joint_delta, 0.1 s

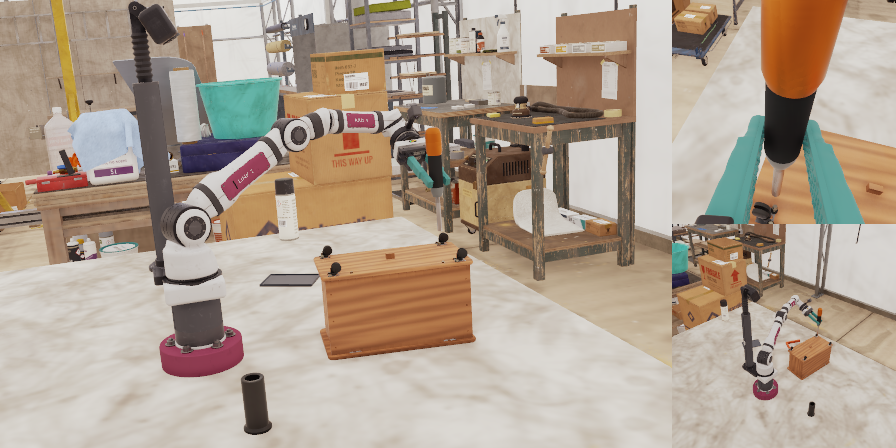R joints -21 55 43 -104 124 -118, 531 -22 321, 9 -89 -45, -100 -9 -2, 29. Camera -60 -1504 608, 23 95 -22, 96 -25 -8

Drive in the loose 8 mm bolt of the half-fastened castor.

R498499510503496510471
